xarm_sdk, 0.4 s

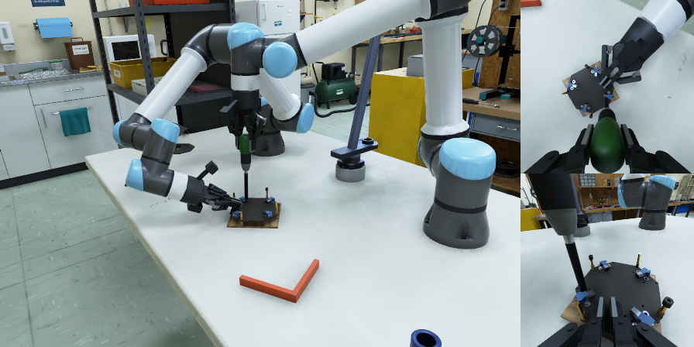R 460 -11 804, -85 28 -45, 33 94 -4, 7. L 394 -30 966, 5 -2 -100, 37 -93 4, 36. Camera 917 860 1295, -50 -78 -38, -83 55 -5
right.set_servo_cartesian([459.9, -10.6, 803.9, -174.7, -62.9, 155.7])
right.set_gripper_position(70)
left.set_servo_cartesian([393.6, -30.4, 965.7, 177.9, -2.5, 22.0])
left.set_gripper_position(361)

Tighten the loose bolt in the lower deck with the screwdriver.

right.set_servo_cartesian([459.6, -10.8, 798.3, -174.0, -62.2, 155.1])
right.set_gripper_position(86)
left.set_servo_cartesian([392.6, -30.4, 961.8, 177.9, -2.4, 22.0])
left.set_gripper_position(263)
